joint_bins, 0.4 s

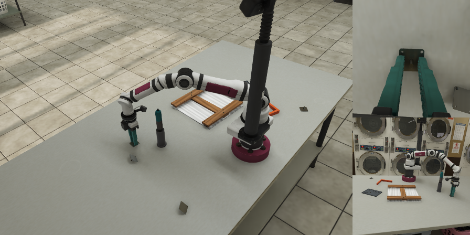R joints -36 69 51 -20 71 -64, 444 322 15, 0 0 -100, -99 17 0, 20. Camera -442 906 975, 55 -55 -62, -73 -68 -5

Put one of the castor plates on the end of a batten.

129 129 125 129 131 125 0
